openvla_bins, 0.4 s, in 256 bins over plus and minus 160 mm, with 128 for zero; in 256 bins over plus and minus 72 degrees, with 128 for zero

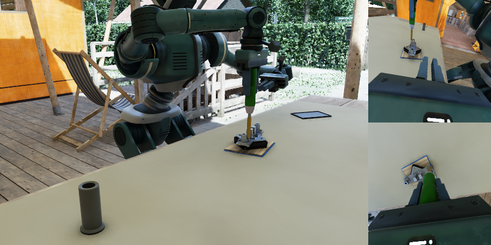R 199 -97 1009, 1 96 27, -67 21 -71, 32. L 314 -139 1340, -63 38 -68, -77 -16 62, 11. Base. Camera 379, -1 -96 -26

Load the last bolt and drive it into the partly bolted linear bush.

129 128 131 128 128 128 0 128 128 128 128 128 128 25 128 128 128
